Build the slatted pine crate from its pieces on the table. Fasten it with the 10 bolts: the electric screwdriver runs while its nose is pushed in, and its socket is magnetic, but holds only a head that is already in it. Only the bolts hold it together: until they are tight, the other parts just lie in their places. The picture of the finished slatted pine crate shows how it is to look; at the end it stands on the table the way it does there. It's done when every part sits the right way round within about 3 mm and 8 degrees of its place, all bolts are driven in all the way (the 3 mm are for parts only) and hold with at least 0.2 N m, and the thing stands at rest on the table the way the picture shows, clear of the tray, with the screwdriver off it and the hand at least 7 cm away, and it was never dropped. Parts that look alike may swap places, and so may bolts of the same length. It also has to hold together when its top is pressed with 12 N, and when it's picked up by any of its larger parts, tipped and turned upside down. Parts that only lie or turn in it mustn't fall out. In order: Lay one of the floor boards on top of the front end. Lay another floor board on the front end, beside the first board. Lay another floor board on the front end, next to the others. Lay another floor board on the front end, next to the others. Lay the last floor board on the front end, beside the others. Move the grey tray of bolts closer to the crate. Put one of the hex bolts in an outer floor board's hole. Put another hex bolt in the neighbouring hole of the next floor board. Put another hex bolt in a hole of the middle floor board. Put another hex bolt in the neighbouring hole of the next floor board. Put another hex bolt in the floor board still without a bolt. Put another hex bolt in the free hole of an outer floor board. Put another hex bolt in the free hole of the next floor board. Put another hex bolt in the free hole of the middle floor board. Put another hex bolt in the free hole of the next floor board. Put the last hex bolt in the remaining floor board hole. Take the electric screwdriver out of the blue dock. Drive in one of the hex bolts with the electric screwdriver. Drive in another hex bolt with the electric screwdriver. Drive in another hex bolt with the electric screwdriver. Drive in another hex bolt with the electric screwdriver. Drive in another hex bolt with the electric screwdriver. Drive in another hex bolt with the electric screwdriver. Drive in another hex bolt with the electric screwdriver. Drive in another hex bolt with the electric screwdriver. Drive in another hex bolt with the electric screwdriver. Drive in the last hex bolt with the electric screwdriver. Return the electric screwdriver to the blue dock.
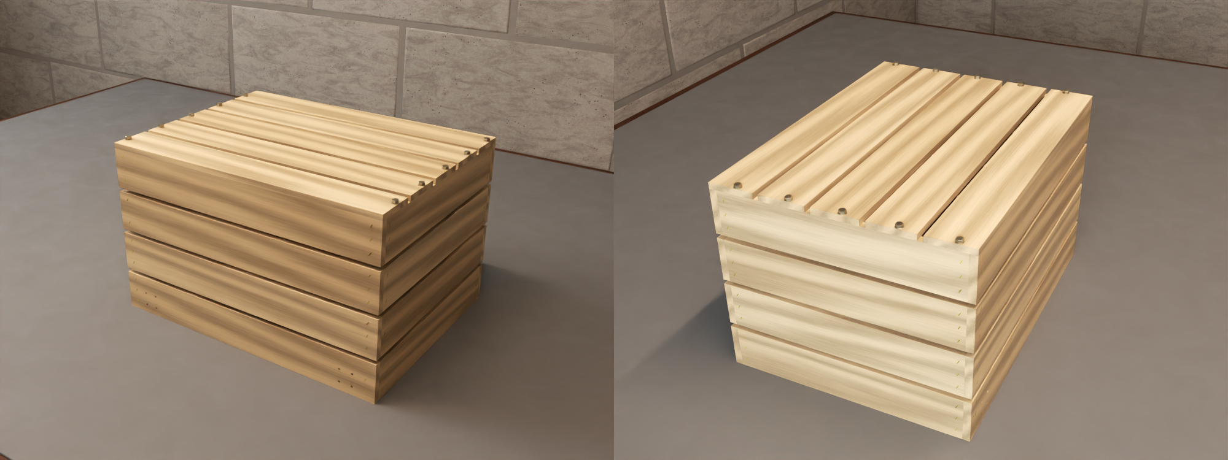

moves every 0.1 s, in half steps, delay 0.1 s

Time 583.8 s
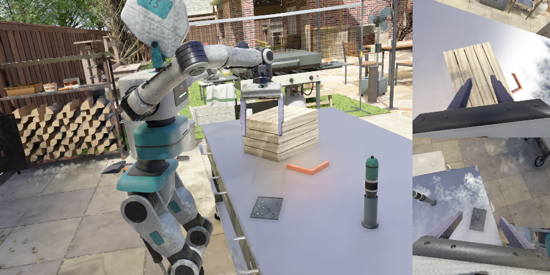C516 R531583527488591459404500529110e482513507 L567578675550586497540474412055e491547732

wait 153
R502510502502498500500 L500500490497498503500
R505530505508494500500 L499498467490494510500
R510554506515490501500 L499494439482490520500
R514578509520486500500 L499492412472486531500
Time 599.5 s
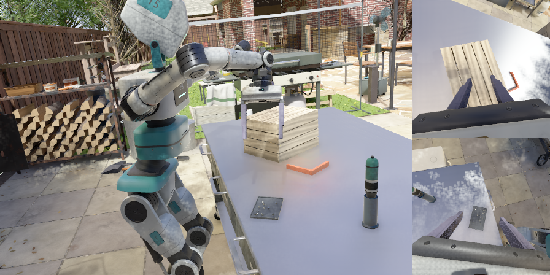C516 R532590528489593464403498525110e483516505 L567578668543590492546471416055e497546728

R517594513524482499460 L497490396469480536460
R518602515524480497460 L496488388467478538460
R520602516524480497460 L495488386470480541460
R520602516526480496460 L496490390473480543500
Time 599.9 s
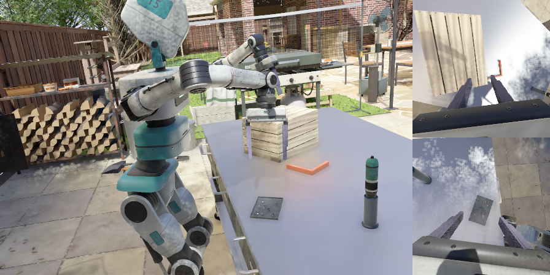C516 R536611531494598480401496510084e484528499 L566575644517595475567470432043e513544713

R520600516525480494460 L498488392475478543469e550488421
R518600515523480493460e498554482 L496486392477478544500
R515592511519484494460 L498484398481480543500
R508580508514490497468 L498488410484484538500
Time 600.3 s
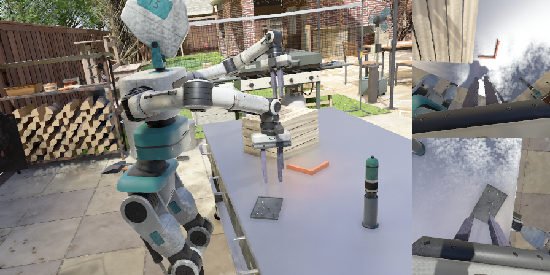C516 R539631534499600495400499496031e484538495 L565572623493592461583483447012e521542699

R503564505 L498492429487488532500
R503544503502498498500 L499492449491490523500
R502526502 L499496469495494513500
R500512500
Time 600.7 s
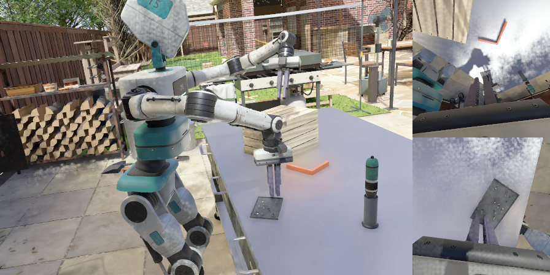C516 R540644535500600500400500493010e485546495 L565570609477585453589499455012e527541684

L502500498
hold
hold
hold
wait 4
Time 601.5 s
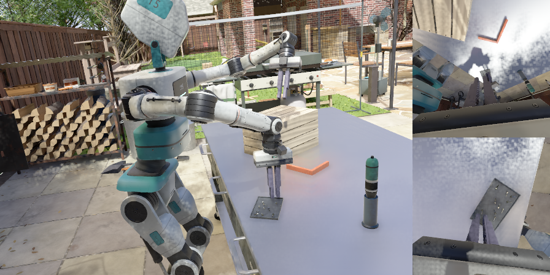C516 R540645535500600500400500493010e485547495 L565570608477585452589499455012e527541682

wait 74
R500502500
R500512498500498500500
R498520498
R498520498500498500500
R500516500
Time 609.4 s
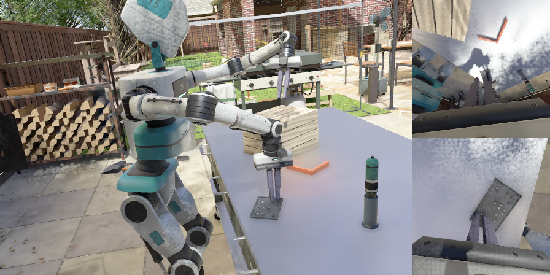C516 R540647535500600500400500492010e485548496 L565570608477585452589499455012e527541682

R500512500
R500510500
hold
R500504500
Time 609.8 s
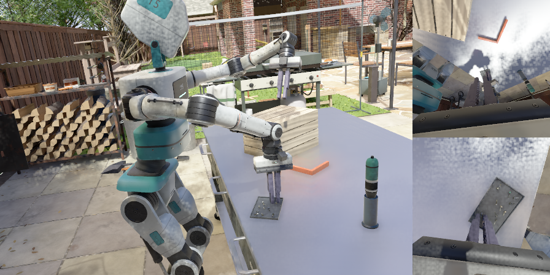C516 R540650535501600499400500491010e486550496 L565570608477585452589499455012e527541682

hold
R500504500500500500490
hold
hold
L500500500
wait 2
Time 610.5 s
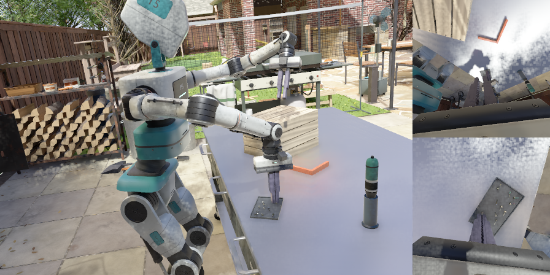C516 R540650535501600499400501491002e485550496 L565570608477585452589499455012e527541682

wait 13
R500502500
R500488500502498500500 L499510494
R502466502502494500500 L493526485
R507454513509480494500 L487544476
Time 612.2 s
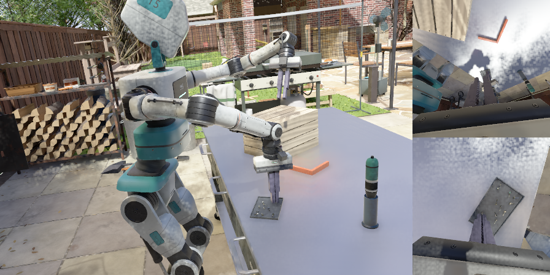C516 R540649535501600500400501491002e485549496 L565571608477585452589499455012e527542683

R510454528515462486500 L483556469
R510460537521452483500 L480560467
R511468541522448481500 L483556471498498500500
R511472541521448477500e474504475 L487544478
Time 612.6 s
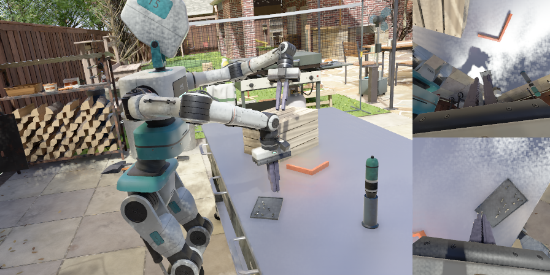C516 R542638541509599514408514462002e479547490 L561584600477585452589499455012e527550684

R511472541521448475500 L492532483e500520498
R511474539518448471500 L495518489
R511476539518450469500
R513470540517452467500
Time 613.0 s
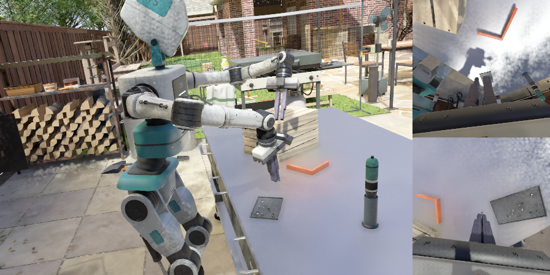C516 R544633549518593531431534436002e475549486 L559590597477584452590499456012e527553683

R509472539514452464500
R511470539512454461500
R513470538512456461500 L500500500
R511470539511456459500
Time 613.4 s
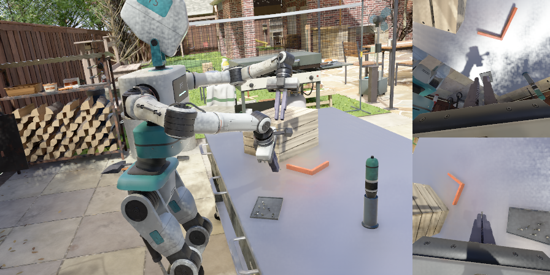C516 R547627557527583549470556423002e470554482 L559590597477584451590499456012e527553683

R510468537510458455500
R510468537510460453500
R510468537508464451500
R510468537507466449500
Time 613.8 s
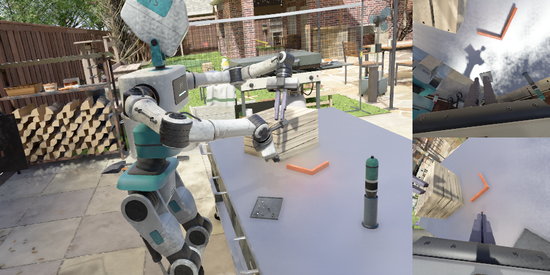C516 R550619567535566567521564426002e465562481 L559590597477584451590499456012e527553683

R508468537507468449500
R508470537505470448500
R510468537504472444500
R510466537503476442500
